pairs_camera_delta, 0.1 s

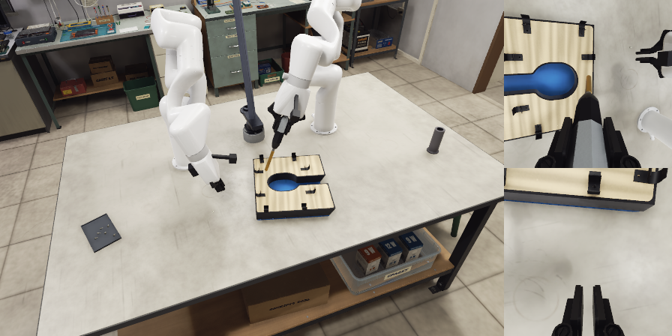R -118 58 1210, 37 69 63, 12 63 -76, 10. L 101 -141 1154, -28 82 51, -96 -20 -20, 30. Camera 923, -6 -77 -64

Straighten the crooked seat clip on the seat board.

R: position x=-33 y=+5 z=+5 rotation rx=+0.5 ry=+2.0 rz=-4.0 grip=+1 | L: position x=-29 y=+17 z=-15 rotation rx=-3.0 ry=-0.1 rz=+9.8 grip=-30
